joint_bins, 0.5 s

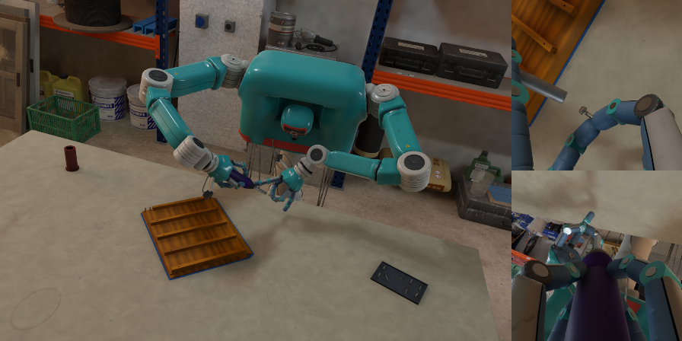R joints 82 53 -86 85 -33 77 4, 409 -128 191, -54 58 -61, -81 -56 19, 29, tips 0 -21 123, 21 0 123, 0 22 122, -21 0 122. L joints 69 35 -88 128 -149 55 -35, 320 -28 85, 26 -60 -76, -91 -41 0, 0, tips 0 5 110, 85 0 118, 0 -6 111, -76 0 122. Torso joints 420. Base. Camera 1486 69 915, -84 -12 -53, -21 97 12

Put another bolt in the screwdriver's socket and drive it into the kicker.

131 135 129 149 117 111 130 29 128 128 128 128 128 128 128 128 128 128 128 128 128 128 128 129 128 128 128 0 128 128 128 128 128 128 128 128 128 128 128 128 128 128 128 128
